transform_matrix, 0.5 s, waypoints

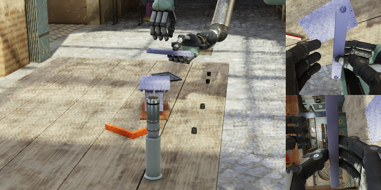R 405 -2 226, 41 91 -5, -1 -5 -100, 9, tips 0 -14 144, 23 14 147, 0 13 147, -23 12 146. L 443 8 292, 0 0 -100, -38 -92 0, 46, tips 0 34 145, 23 -29 147, 0 -29 147, -23 -29 147. Camera 193 1647 568, 19 -94 -29, -98 -20 -1
right matrix: 0.910 -0.014 0.414 0.405 -0.414 -0.053 0.909 -0.002 0.010 -0.998 -0.054 0.226; gripper: 0.009; thumb: 0.000 -0.014 0.144; index: 0.023 0.014 0.147; middle: 0.000 0.013 0.147; ring: -0.023 0.012 0.146
left matrix: 0.923 -0.384 -0.004 0.443 -0.384 -0.923 0.002 0.008 -0.004 -0.001 -1.000 0.292; gripper: 0.046; thumb: 0.000 0.034 0.145; index: 0.023 -0.029 0.147; middle: 0.000 -0.029 0.147; ring: -0.023 -0.029 0.147

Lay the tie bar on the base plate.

right matrix: 0.907 0.002 0.421 0.404 -0.421 -0.005 0.907 0.003 0.004 -1.000 -0.004 0.231; gripper: 0.000; thumb: 0.000 0.016 0.126; index: 0.023 -0.008 0.136; middle: 0.000 -0.006 0.138; ring: -0.023 -0.006 0.138
left matrix: 0.908 -0.419 -0.001 0.442 -0.419 -0.908 0.002 -0.011 -0.001 -0.001 -1.000 0.272; gripper: 0.041; thumb: 0.000 0.031 0.145
